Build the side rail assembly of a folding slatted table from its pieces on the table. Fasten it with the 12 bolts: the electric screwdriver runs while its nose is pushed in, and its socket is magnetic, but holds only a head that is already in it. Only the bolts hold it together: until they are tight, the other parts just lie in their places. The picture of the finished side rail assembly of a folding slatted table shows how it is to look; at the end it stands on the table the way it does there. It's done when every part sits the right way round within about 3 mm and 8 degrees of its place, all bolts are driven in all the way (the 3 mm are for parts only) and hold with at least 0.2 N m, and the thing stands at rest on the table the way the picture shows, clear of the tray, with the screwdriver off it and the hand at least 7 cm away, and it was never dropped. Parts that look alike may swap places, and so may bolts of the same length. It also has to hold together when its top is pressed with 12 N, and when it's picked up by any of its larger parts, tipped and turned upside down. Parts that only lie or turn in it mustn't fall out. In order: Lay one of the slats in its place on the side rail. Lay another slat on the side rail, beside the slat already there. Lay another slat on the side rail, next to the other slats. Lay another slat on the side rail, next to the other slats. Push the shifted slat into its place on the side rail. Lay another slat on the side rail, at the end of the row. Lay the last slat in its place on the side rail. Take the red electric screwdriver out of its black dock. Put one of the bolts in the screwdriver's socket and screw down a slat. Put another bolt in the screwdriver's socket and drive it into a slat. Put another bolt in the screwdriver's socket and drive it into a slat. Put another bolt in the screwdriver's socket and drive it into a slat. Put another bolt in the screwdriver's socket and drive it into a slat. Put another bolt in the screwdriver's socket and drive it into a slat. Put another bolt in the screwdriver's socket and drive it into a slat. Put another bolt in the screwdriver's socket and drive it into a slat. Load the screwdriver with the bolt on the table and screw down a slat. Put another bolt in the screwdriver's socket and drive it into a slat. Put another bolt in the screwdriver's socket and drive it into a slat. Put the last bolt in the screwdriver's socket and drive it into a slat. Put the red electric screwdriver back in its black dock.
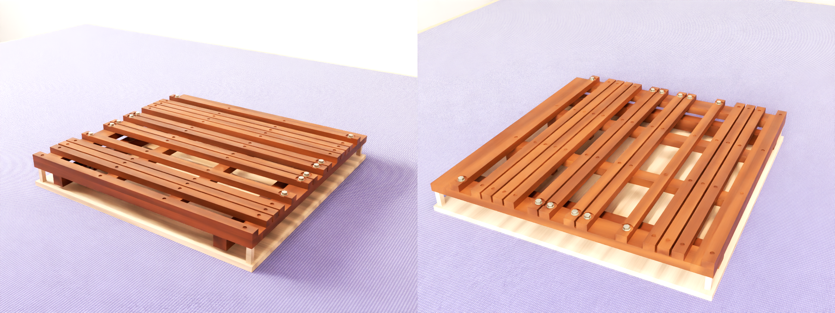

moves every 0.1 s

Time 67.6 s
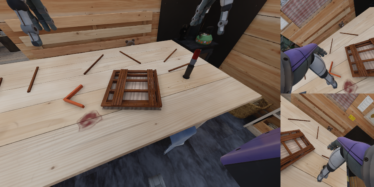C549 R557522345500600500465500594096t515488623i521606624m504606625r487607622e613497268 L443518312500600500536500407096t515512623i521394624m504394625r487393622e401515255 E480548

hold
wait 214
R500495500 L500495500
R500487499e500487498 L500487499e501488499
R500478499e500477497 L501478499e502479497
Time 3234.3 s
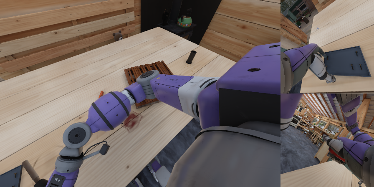C555 R450599215491580441483441421000t567594579i521535572m505535571r489533566e512573311 L362616216511599491581486444051t515499625i515407626m506456574r490460566e405526149 E462555

L506501502
L506500502
L507500501
L505496500
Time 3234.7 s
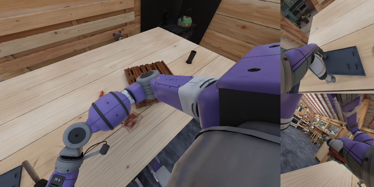C555 R450599215491580441483441421000t567594579i521535572m505535571r489533566e512573311 L365616217511599491581486444051t515499625i515407626m506456574r490460566e406526148 E462555

L503491499t500499500
L499489500501499501500t500496498i500505495
L496490501501499502500t500492492i500511487
L494493502502498504500t500488483i501512483
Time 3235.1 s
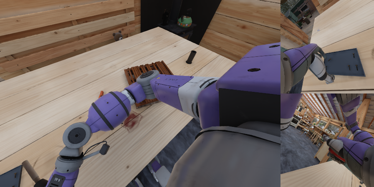C555 R450599215491580441483441421000t567594579i521535572m505535571r489533566e512573311 L364612217509599493582488444040t515492620i515417617m506456574r490460566e407525147 E462555

L493497502503498504500t501490485i502510487
L494500502503498504500t501490489i502510494
L494501502502497505500t501489496i501510498
L494501503503497505500t501490499i501511500
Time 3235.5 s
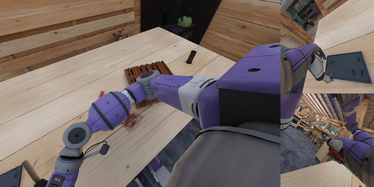C555 R450599215491580441483441421000t567594579i521535572m505535571r489533566e512573311 L361612218503600497585496447020t517478607i517430608m506456574r490460566e407525147 E462555

L494500502503498504500t501490500i501505500
L494499502503498504500i501505500
L494499502503497504500i500504500
L494499503503497504500t500495500i500505500
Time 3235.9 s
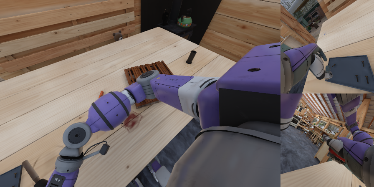C555 R450599215490580441483441421000t567594579i521535572m505535571r489533566e512573311 L358611219497600501587503451008t518470607i518436608m506457574r490460566e407525147 E462555

L495500502502498504500t500494500i500505500
L497500501502499503500t500501498i501504498
Lt501493495i502511494m500500498r500500498
Lt502486491i504517490m500500497r500500497
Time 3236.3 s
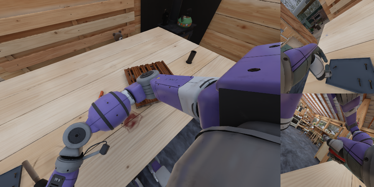C555 R450599215490580441483441421000t567594579i521535572m505535571r489533566e512573311 L357611220494600503587507452000t518464604i519445604m506457573r490460565e406526147 E462555

Lt502482491i503517490m500500497r500500497
Lt502488495i502510496m500500497r500500497
Lt499504503i498493505m500500502r500500503
Lt499505503
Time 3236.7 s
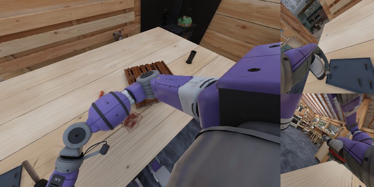C555 R450599215491580441483441421000t567594579i521535572m505535571r489533566e512573311 L357611220494600503587507452000t518460604i519447606m506457571r490460564e407526147 E462555

hold
Lm500500502
Li500499500
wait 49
L500502500
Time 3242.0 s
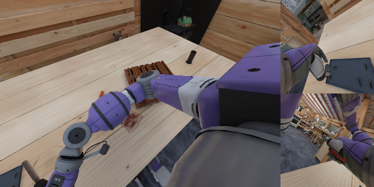C555 R450599215491580441483441421000t567594579i521535572m505535571r489533566e512573311 L357611220494600503587507452001t517465606i518442608m506457574r490460566e406526147 E462555

L500508501
L501514502
L502517503
L502518503
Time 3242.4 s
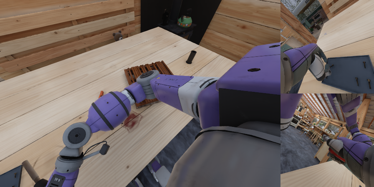C555 R450599215490580441483441421000t567594579i521535572m505535571r489533566e512573311 L357617221494600503587507452001t517465606i518442608m506457574r490460566e405528149 E462555

L501516502
L501512501
L501509500
L500508500
